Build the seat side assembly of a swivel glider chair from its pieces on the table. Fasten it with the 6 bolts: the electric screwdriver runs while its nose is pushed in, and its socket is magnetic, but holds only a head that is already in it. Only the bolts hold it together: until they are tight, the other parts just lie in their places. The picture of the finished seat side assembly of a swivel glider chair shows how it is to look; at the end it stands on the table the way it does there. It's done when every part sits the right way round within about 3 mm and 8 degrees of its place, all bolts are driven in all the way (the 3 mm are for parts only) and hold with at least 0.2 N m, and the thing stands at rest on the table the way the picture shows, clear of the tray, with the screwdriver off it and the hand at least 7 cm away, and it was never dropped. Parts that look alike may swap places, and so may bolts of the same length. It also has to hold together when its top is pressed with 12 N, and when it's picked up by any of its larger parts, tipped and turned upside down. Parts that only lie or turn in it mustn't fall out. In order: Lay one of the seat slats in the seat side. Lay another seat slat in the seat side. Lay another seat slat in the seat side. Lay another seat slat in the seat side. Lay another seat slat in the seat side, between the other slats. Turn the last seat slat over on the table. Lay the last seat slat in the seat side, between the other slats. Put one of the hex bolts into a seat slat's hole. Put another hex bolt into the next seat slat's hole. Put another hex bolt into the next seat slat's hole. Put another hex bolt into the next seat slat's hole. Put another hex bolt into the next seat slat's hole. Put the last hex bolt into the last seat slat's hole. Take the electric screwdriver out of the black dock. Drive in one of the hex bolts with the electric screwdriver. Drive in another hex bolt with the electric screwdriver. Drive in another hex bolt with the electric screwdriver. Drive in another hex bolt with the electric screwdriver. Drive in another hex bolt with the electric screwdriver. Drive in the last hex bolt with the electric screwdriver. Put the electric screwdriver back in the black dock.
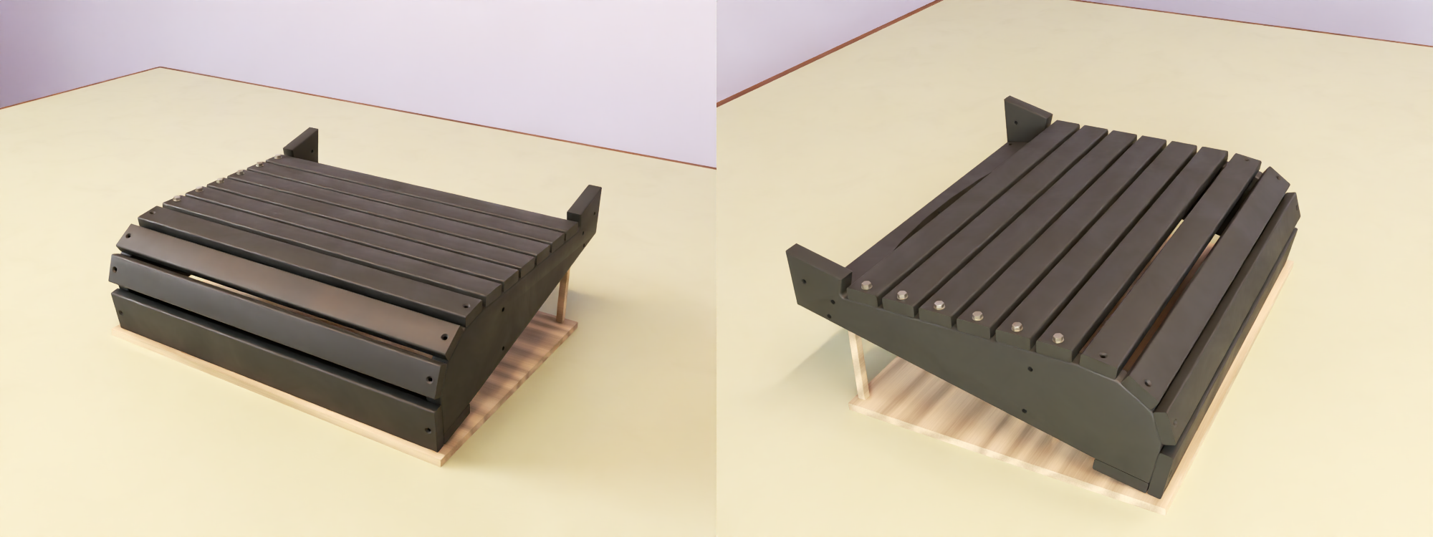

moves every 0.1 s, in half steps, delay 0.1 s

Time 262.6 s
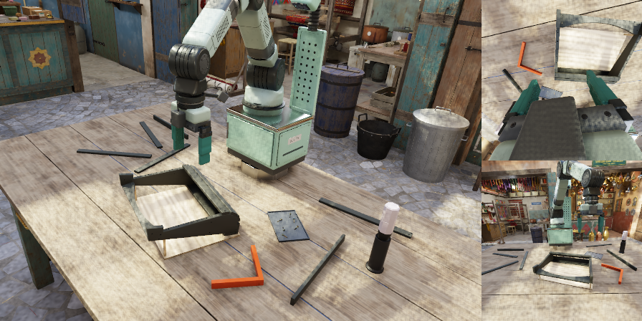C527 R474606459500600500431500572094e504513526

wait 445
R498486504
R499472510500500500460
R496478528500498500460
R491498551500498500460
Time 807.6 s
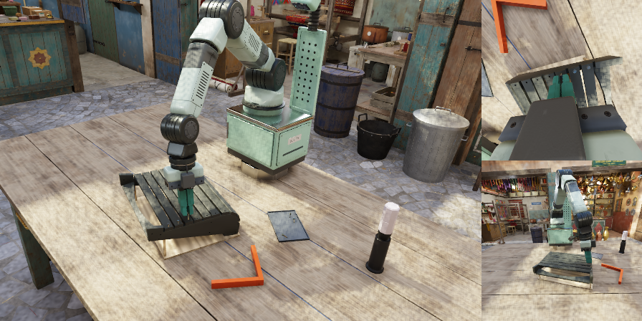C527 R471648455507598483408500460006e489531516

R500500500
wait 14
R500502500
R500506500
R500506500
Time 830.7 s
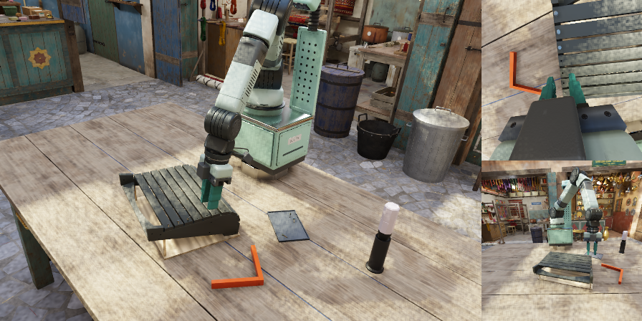C527 R488643460487599491442500582028e522523512

R587488547506460496500
R585496548506458496500
R583500548506458496500
R585500548506458496500
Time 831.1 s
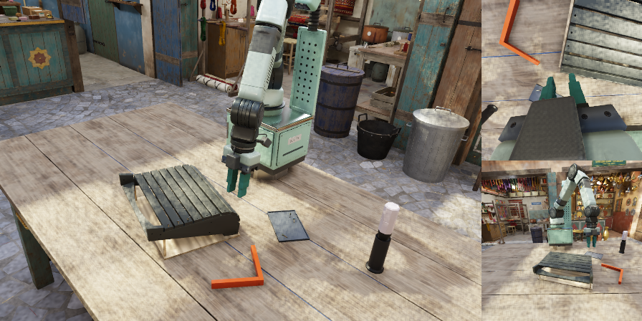C527 R506640471492599491420499560028e526514519

R581502548506460496500
R579506552506460496500
R577524550506462498500
R572544544506464500500
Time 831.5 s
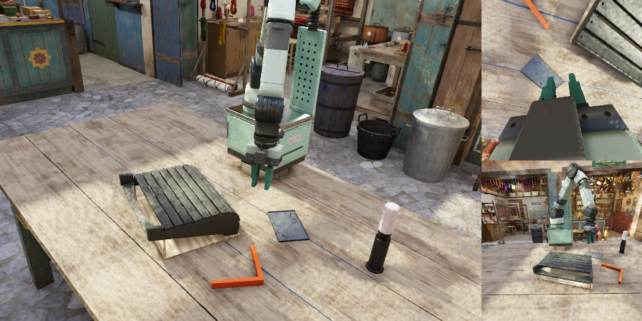C527 R524640481498600493406500533028e530510524

R566562541506466500500
R554572535506472498500
R550578533504474498500
R548578533504476500500
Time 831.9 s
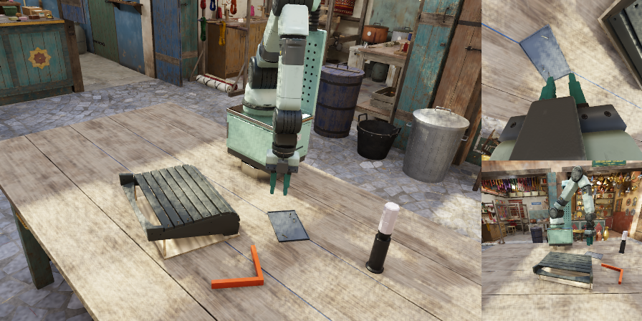C527 R538653490499600497400500508028e536517518

R544570530504478500500
R537560520502482500500
R525544513500490500500
R512532507500494500500
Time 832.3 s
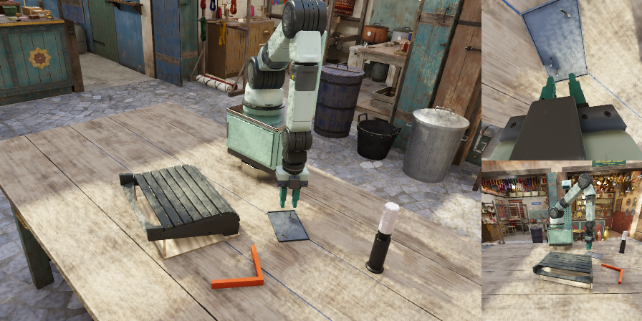C527 R547668496500600500400500492028e545529509

R502518502
hold
R500500500
hold
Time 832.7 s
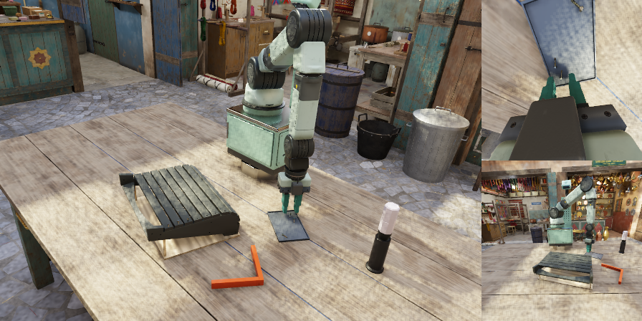C527 R549672497500600500401500489028e547533506

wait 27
R500500500500500500485
R500502500
R500506500500498500500
R500508498500496500500
R500510498500494500500
R500510500
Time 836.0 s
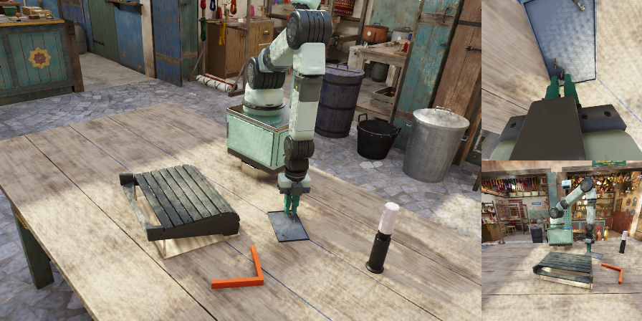C527 R549673497500600500401500488013e547534506

R502510500
R502508500
R500508500
R500506498
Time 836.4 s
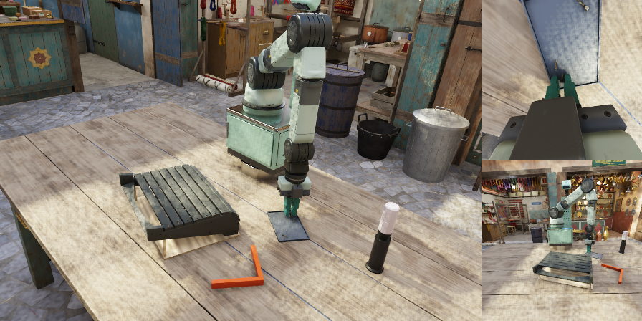C527 R549676497500600500401500486013e547536505

R500504498
R500504500
R500504500
R500500500
hold
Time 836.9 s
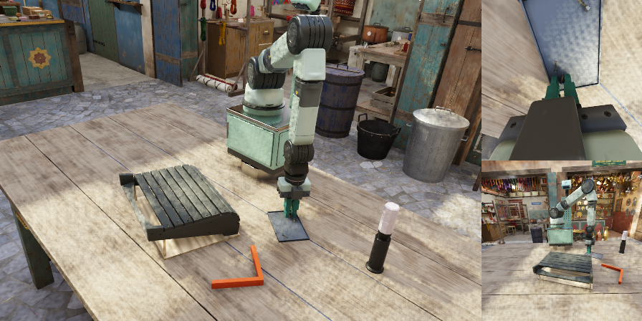C527 R549676496500600500401500486013e547536504

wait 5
R500498500
R500498500500500500493
hold
hold
hold
hold
